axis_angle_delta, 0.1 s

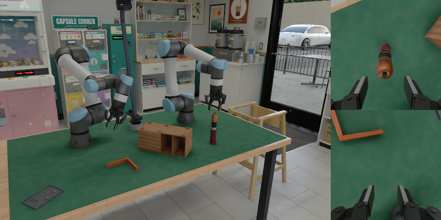R 319 -288 195, 5 -39 -92, -17 -91 38, 36. L 492 332 249, 0 -1 -100, -34 -94 1, 55. Camera 1676 -737 758, -81 48 -32, 51 86 0

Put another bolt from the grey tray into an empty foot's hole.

right position: 1.4 -4.0 0.1; rotation: -0.12 0.44 0.89 9.0
left position: 0.0 0.0 0.0; rotation: 0.99 0.12 0.08 0.1
